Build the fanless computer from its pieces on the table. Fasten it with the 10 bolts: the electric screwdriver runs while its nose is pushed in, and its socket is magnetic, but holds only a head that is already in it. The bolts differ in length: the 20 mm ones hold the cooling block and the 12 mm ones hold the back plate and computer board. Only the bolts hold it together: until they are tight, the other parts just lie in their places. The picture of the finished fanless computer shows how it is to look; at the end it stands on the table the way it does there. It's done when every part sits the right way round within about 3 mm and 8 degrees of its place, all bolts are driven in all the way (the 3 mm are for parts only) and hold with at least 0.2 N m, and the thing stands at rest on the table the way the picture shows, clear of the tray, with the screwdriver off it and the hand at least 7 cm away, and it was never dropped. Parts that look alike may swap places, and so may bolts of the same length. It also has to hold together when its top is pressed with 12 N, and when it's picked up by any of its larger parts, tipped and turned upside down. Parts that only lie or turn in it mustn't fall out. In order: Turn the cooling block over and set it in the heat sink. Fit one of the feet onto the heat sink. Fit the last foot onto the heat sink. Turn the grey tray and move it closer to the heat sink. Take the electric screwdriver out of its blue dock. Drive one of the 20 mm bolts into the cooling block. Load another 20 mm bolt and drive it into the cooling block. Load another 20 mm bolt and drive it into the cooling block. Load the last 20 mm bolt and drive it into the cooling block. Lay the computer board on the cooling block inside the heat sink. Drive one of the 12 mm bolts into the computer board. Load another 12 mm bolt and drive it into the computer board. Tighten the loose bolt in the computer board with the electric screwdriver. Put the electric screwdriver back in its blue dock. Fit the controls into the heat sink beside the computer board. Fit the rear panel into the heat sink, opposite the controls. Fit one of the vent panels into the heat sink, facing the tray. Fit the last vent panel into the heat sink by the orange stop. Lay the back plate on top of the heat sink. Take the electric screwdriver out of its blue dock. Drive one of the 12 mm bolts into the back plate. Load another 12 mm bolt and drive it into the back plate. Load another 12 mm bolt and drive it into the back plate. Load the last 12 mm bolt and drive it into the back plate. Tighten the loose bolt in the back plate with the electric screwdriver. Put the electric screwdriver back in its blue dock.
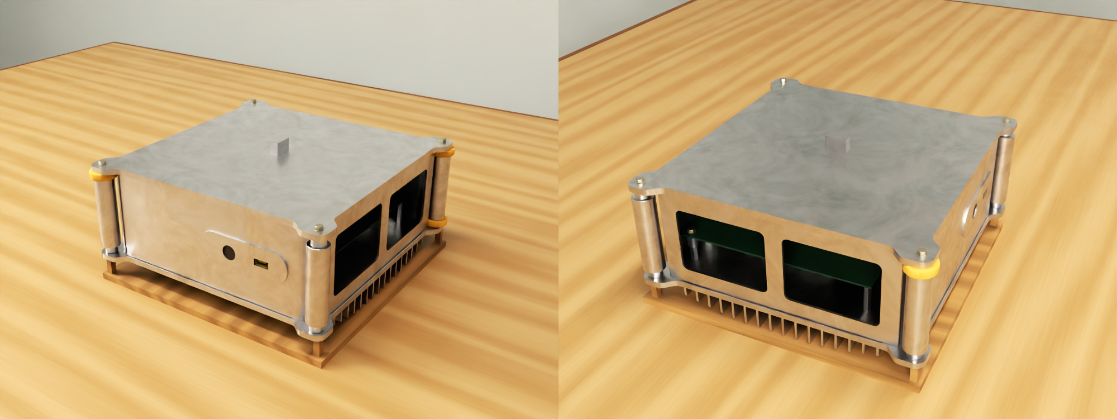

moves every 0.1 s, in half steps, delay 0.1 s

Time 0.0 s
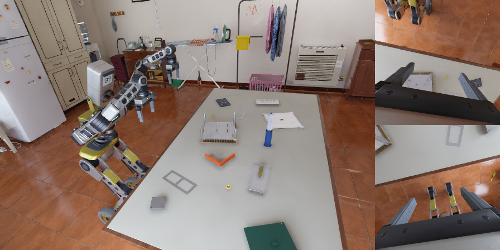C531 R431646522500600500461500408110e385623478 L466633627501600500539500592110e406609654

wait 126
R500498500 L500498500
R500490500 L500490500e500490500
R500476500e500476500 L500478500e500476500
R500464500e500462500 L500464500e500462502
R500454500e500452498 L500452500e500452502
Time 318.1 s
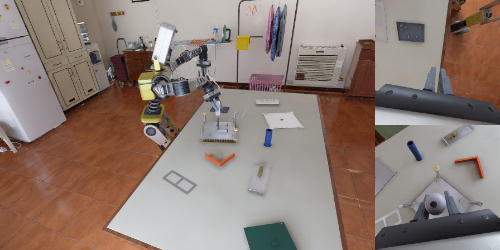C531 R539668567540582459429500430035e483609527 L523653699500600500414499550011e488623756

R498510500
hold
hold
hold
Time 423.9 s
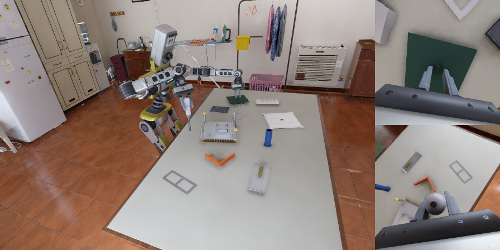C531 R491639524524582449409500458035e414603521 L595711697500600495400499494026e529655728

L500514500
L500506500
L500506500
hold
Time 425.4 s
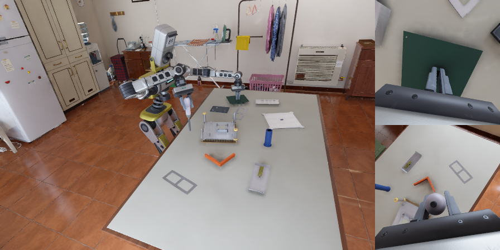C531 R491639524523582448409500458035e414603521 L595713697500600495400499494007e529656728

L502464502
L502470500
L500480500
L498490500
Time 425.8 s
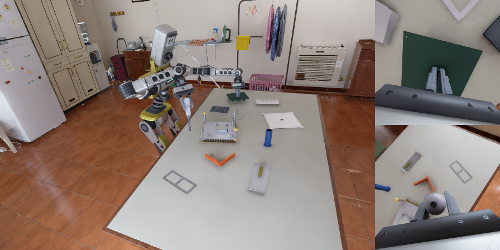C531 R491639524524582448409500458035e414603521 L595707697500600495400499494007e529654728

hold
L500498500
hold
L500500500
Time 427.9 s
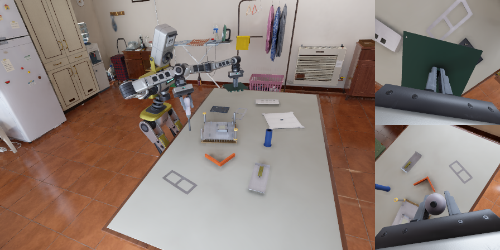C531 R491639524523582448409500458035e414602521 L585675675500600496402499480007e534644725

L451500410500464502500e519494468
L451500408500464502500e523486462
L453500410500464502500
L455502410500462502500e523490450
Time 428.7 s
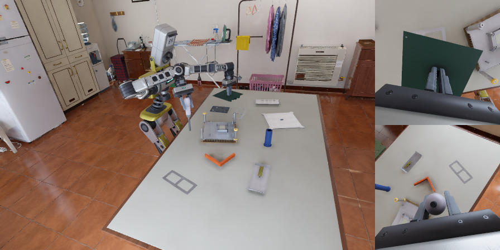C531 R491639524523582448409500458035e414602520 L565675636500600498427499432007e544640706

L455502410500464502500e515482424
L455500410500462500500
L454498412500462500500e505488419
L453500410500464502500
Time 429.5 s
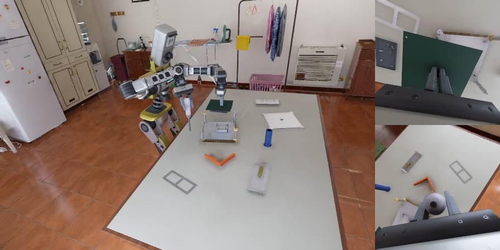C531 R491639524523582448409500458035e414602521 L546676597500600500473500404007e546635670

L458530418500482500500
L461538427500488500500
L469536445
L478526462
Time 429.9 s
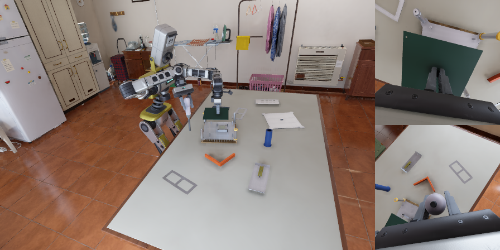C531 R491639524523582448409500458035e414602521 L537683580499600501485501401007e540637653

L488514483
hold
hold
L500498500
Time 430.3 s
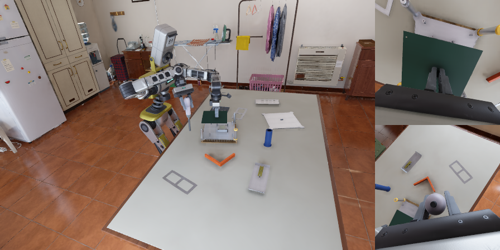C531 R491639524524582448409500458035e414602521 L535685577500600500485500401007e537639648

hold
hold
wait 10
L504500500
L520502494
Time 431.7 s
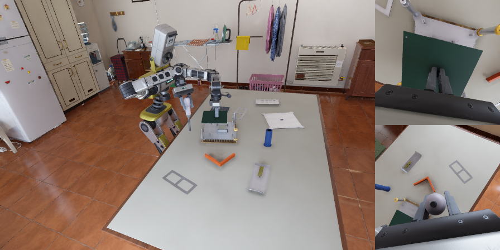C531 R491639524524582449409500458035e414603521 L535685577500600500485500401007e537638648

L535506487
L548514479500500498500
L550522477
L535534487
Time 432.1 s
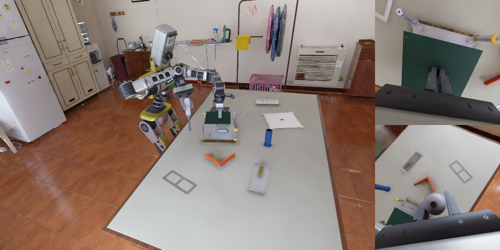C531 R491639524523582448409500458035e414602521 L542687574500600501485501401007e535638645

L514546495
L502550498
L498548498
L500540500
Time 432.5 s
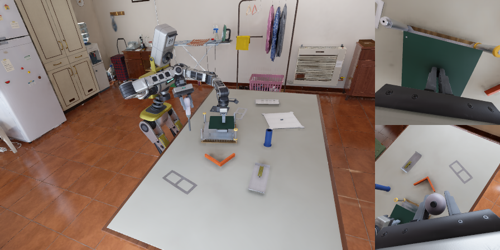C531 R491639524524582448409500458035e414602521 L546696572500600500485500401007e533642643

L500530502
L500518502
L500510500
hold
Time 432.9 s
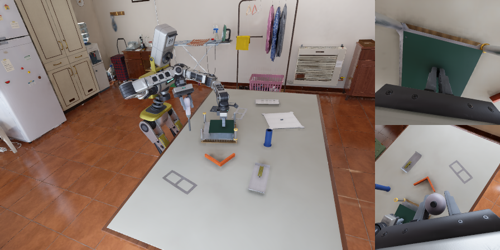C531 R491639524524582449409500458035e414602521 L546703572500600500485500401007e533645643

L500502500
L500502500
hold
L500500500
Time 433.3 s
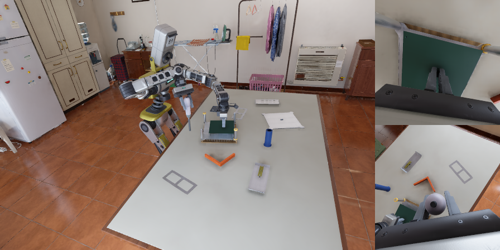C531 R491639524524582449409500458035e414603521 L547704572500600500485500401007e532645643

L500500500
hold
L500502500
hold
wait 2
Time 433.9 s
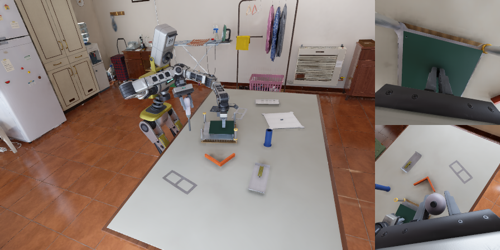C531 R491639524524582449409500458035e414603521 L547704572500600500485500401007e532646643

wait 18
L500496500
hold
L500496502
hold
hold
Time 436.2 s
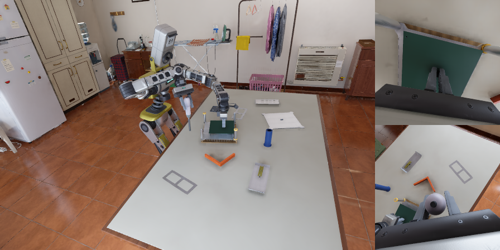C531 R491639524524582449409500458035e414603521 L547704572500600500485500401007e532645643

L500502500
hold
hold
L498502500
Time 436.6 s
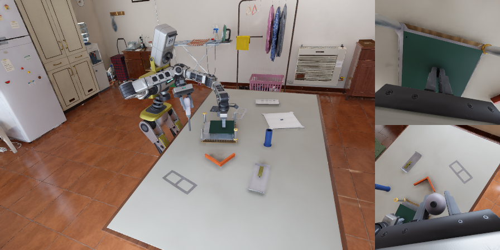C531 R491639524524582449409500458035e414603521 L547704572500600500485500401007e533646643

hold
L500502500
hold
hold
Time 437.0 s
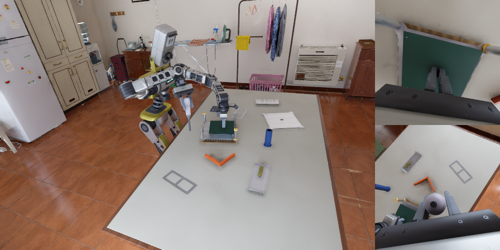C531 R491639524524582449409500458035e414603521 L547705572500600500485500401007e532646643

L500500500502500500500
hold
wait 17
L500498500
L500496502
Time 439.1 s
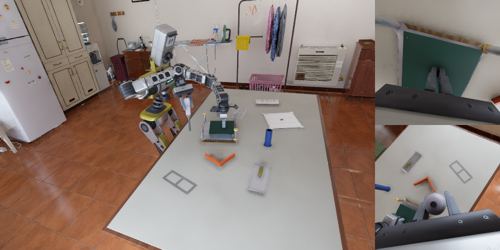C531 R491639524524582449409500458035e414603521 L547705572501600501485501401007e532646642

L500494500
L500494498
hold
L500500500
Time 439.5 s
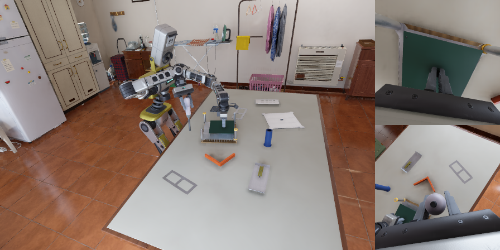C531 R491639524524582449409500458035e414603521 L547704572500600501485501401007e532645642

hold
L500502500
hold
hold
L498502502
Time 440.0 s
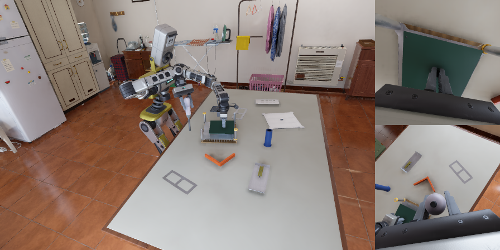C531 R491639524524582449409500458035e414603521 L547704572500600501485501401007e532645642

hold
hold
L502500500
hold
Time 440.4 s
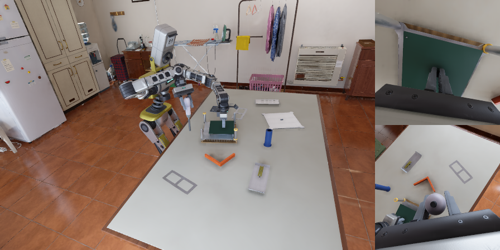C531 R491639524524582449409500458035e414603521 L547704572500600501485501401007e532646642

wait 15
L500498500
L500496500
L500494500
L500496502
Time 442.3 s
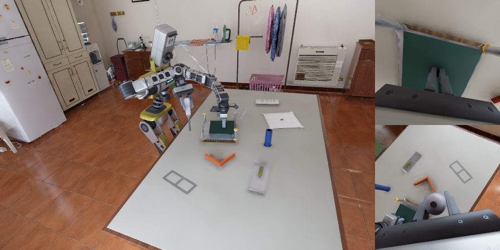C531 R491639524524582449409500458035e414603521 L547704572500600501485501401007e532645642

L500498504
L500500502
L500502500
hold
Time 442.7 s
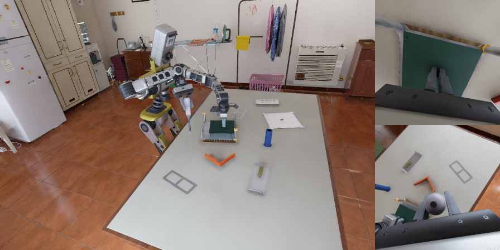C531 R491639524524582449409500458035e414603521 L547704573500600501485501401007e532645643

L500502500
hold
L500502500
L498502500
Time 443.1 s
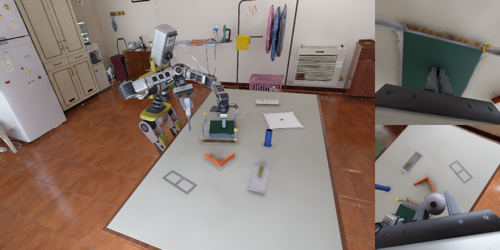C531 R491639524524582449409500458035e414603521 L547704572500600501485501401007e532645642

hold
hold
hold
hold
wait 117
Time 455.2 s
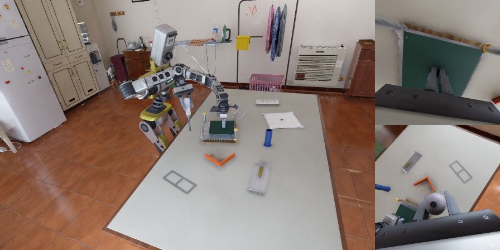C531 R491639524524582449409500458035e414603521 L547705572500600501485501401007e532646642

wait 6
L500500500500500500517
hold
hold
hold
hold
L500498500
L500494500
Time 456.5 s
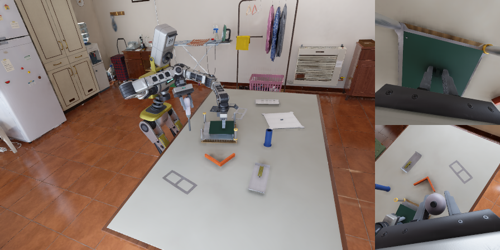C531 R491639524524582449409500458035e414603521 L547705572500600501485501401024e532646642

L500488500
L500478502
L498466500
L498452502500502500500
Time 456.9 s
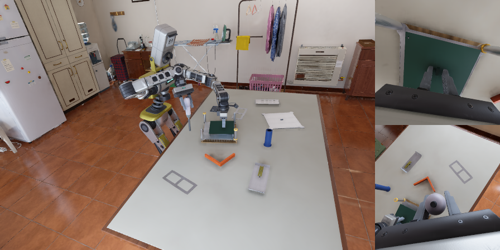C531 R491639524524582449409500458035e414603521 L547702572501600501485501401024e533644643

L501436506500506500500
L506438522500520500503
L509460549500546500500
L515486573502566502494
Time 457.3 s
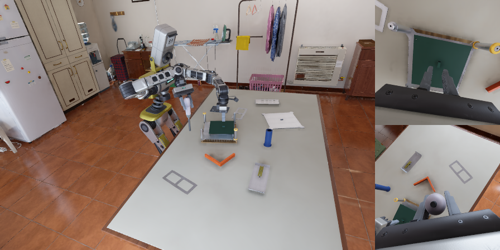C531 R491639524524582449409500458035e414603521 L547690574501600501478501402027e535639645

L516502583502576502500
L514510583500578502500
L514510583500578502500
L516510581502576502497
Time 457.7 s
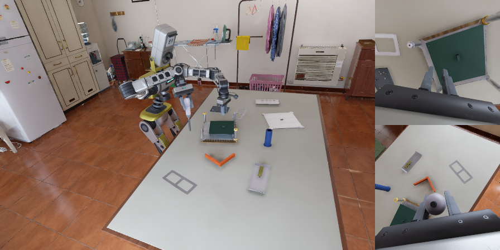C531 R491639524524582449409500458035e414603521 L550689591501600501431501427021e543639662

L516510581502576500507
L516510581502578500500
L516508581502578502500
L518508581502578502496
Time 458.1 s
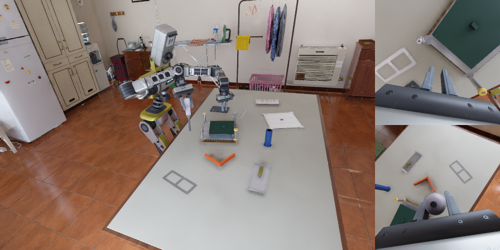C531 R491639524524582449409500458035e414603521 L553691609501600501403501477018e546640680

L518510581500578502500
L516512581500578502500
L514510581500578500500
L512510581500578500497
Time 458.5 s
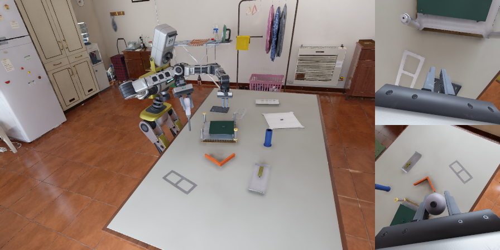C531 R491639524524582449409500458035e414603521 L557693626500600500406500534014e546640697

L511510579502578500507
L511510579502578502500
L514512583500578502500
L514514581500576500500
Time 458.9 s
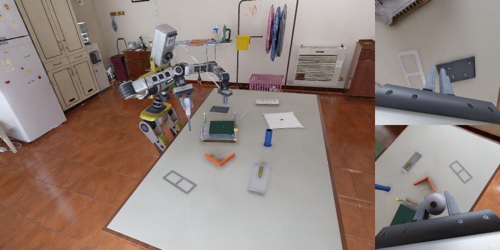C531 R491639524524582449409500458035e414603521 L559695643500600501440499580011e541639713

L513514575500572500500
L512510563502562500503
L510504543500546500500
L506502526500528500495
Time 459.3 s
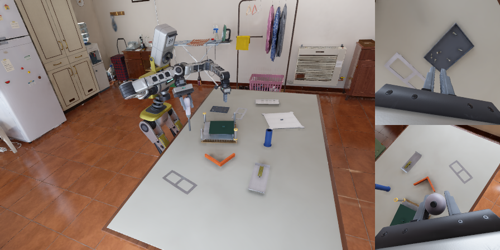C531 R491639524524582449409500458035e414603521 L562698659500600500488500599014e535638726

L503500512
hold
hold
hold
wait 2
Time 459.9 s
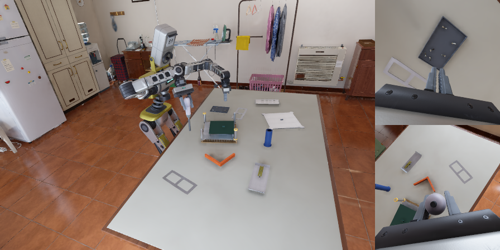C531 R491639524524582449409500458035e414603521 L562698663499600500500500600008e533638728

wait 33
L498500500500496500500
L496502498500482500500
L494504499500464500500
L492508497500446500500
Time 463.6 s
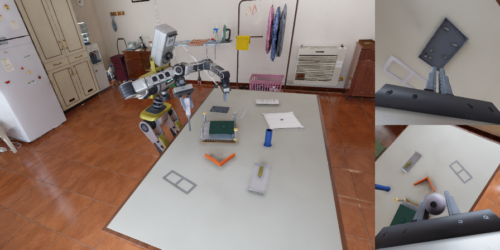C531 R491639524524582449409500458035e414603521 L562698663499600500491500600008e533638728

L489510495500432500500
L487510493500426500500
L487510493500424500500e502498498
L487510495500422500500
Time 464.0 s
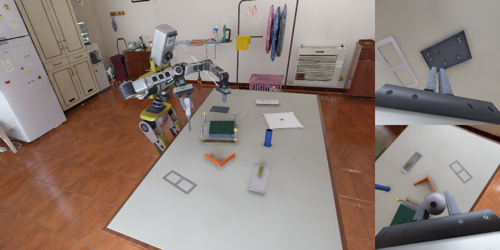C531 R491639524524582449409500458035e414603521 L560700661499600501444499583008e533639728

L489508495500422500500
L487510495500424500500
L487510495500424500500
L489510493498422500500
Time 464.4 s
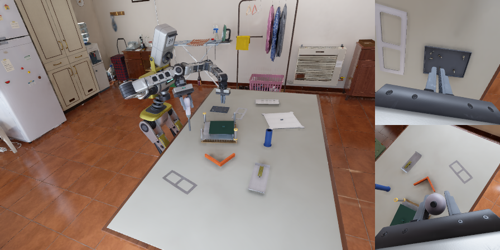C531 R491639524524582449409500458035e414602521 L557703660499600501408499539008e533640727

L489510493498422500500
L487510495500424500500
L489510495500426500500
L489512495500428500500
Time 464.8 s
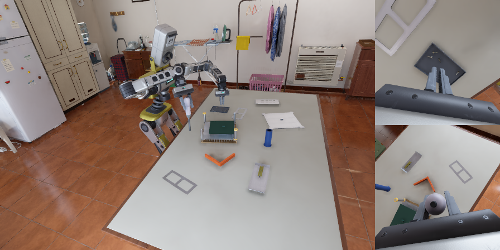C531 R491639524524582449409500458035e414602521 L555705659499600500402499483008e533641727

L489510495500438500500e504498496
L492506497500456500500
L496500498500474500500
hold
